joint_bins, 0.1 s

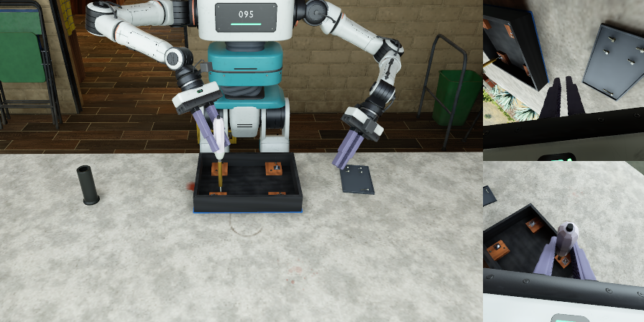R joints 100 41 -108 103 -103 41 -152, 580 -78 196, 48 42 -77, 66 -75 0, 28. L joints 10 65 -22 105 86 -48 28, 494 283 72, 46 -52 -72, -8 78 -62, 12. Torso joints 354. Base. Camera 1538 -31 781, -83 1 -56, 1 100 0

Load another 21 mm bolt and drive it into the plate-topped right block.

128 128 128 128 128 128 128 0 134 127 125 128 122 123 121 23 128 128 128 128
